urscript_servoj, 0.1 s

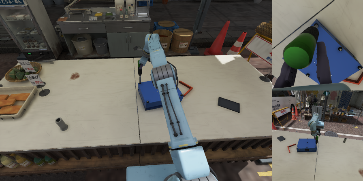R joints -7 69 -20 27 7 94 81, 801 90 262, 13 27 -95, 91 -40 1, 29. Torso joints 577. Base. Camera 20 180 806, 69 -4 -72, -6 -100 0
servoj([-0.1220, 1.2118, -0.3451, 0.4742, 0.1302, 1.6340, 1.4198])
rq_move(151)
set_torso([0.577])
set_base([0.000, 0.000, 0.0000])

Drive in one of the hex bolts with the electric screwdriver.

servoj([-0.1162, 1.2196, -0.3429, 0.4597, 0.1312, 1.6442, 1.4204])
rq_move(255)
set_base([0.000, 0.000, -0.0003])
